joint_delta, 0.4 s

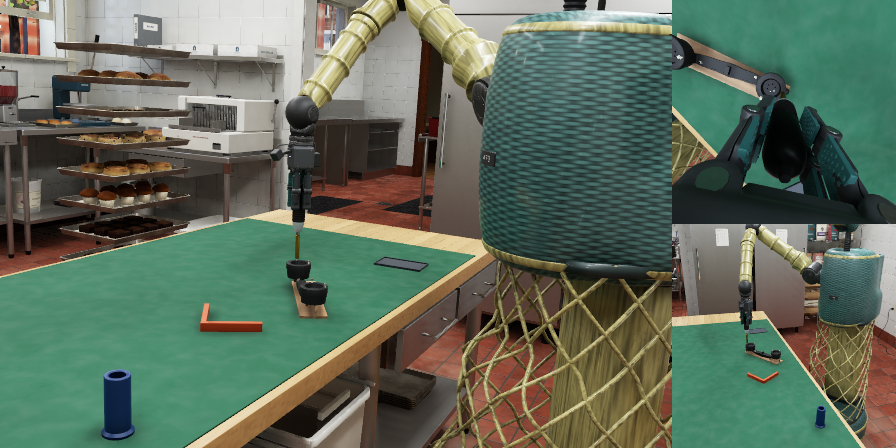R joints 160 52 -11 128 -76 -43 31, 503 -476 229, -1 -1 -100, 8 -100 1, 32. Torso joints 732. Base. Camera 775 1249 523, -21 -96 -20, -98 20 5

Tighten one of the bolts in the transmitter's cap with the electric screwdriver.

R495503500498497504501490 B500500500
